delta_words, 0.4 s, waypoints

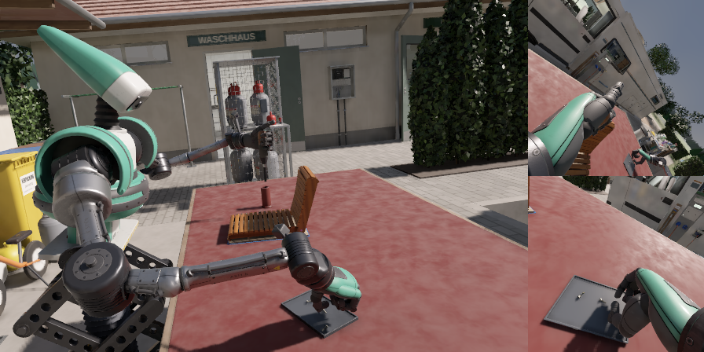R 98 456 685, -13 95 28, 90 -1 43, 0, tips 18 36 107, 18 58 108, 7 43 74, -10 40 66, -21 39 59. L -17 164 1332, 15 -1 -99, -99 0 -15, 0, tips 67 -95 79, 22 -49 81, 5 -46 80, -12 -43 79, -29 -51 80. Base. Camera 481, -2 22 97, 100 9 0

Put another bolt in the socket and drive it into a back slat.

R left 4 down 5 away 8 ccw 1 open 1t500500500i500500500m500500500r500500500l500500500 L up 1 tipaway 0t499499500i500500496m500500496r500501496l500500499 B500500500
